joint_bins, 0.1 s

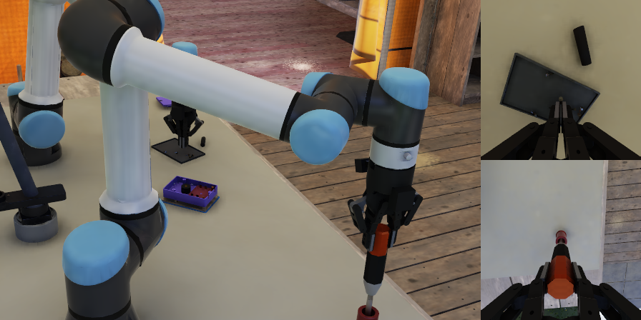R joints -42 0 102 102 90 -127, 509 -642 269, 0 0 -100, 100 -9 0, 32. L joints -2 9 130 136 87 -135, 481 286 45, -4 -6 -100, 73 -69 1, 2. Camera -116 -1371 876, 39 80 -45, 91 -41 4

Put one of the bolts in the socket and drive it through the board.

129 127 118 117 128 129 68 126 126 128 126 124 140 0
